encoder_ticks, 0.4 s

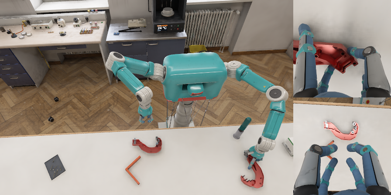R joints 149 90 -139 119 -61 77 172, 365 -366 1069, 2 0 -100, 69 72 2, 30, tips 0 -22 123, 22 0 124, 0 22 123, -23 0 124. L joints 93 47 -126 73 -59 47 -95, 538 328 774, 0 0 -100, -55 -83 0, 35, tips 0 23 122, 80 0 120, 0 -25 123, -80 0 120. Torso joints 411. Base. Camera 961 -366 1930, -67 1 -74, 6 100 -4
3747,3068,466,3404,1355,2921,4010,30,0,-22,123,22,0,124,0,22,123,-23,0,124,3104,2588,613,2881,1374,2578,963,35,0,23,122,80,0,120,0,-25,123,-80,0,120,411,0,0,2048

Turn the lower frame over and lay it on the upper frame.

3747,3068,466,3404,1355,2921,4010,30,0,-22,123,23,0,124,0,22,123,-23,0,124,3133,2603,616,2901,1375,2600,969,20,0,-1,109,85,0,117,0,9,102,-75,0,122,411,0,0,2048
